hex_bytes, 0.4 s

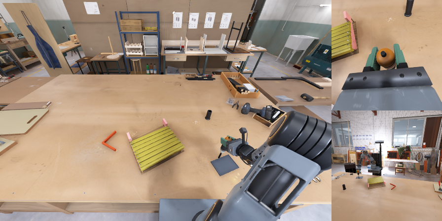R 357 593 430, -29 43 86, 95 0 31, 35. Base. Camera 1532, 0 65 76, 100 0 0

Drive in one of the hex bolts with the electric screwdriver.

7EB8018098056F4805A91800800800
